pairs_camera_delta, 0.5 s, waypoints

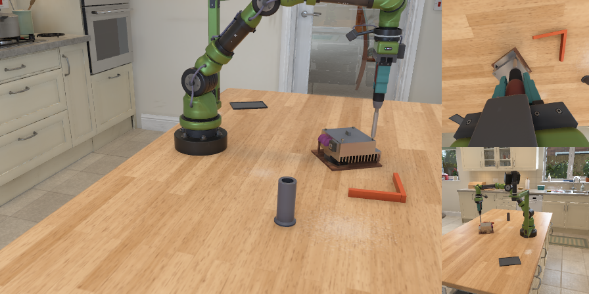R 428 -162 1118, 0 93 37, -23 36 -90, 35. Camera 485, 0 -93 -36

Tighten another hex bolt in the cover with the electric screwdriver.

position x=-1 y=+4 z=+2 grip=-35
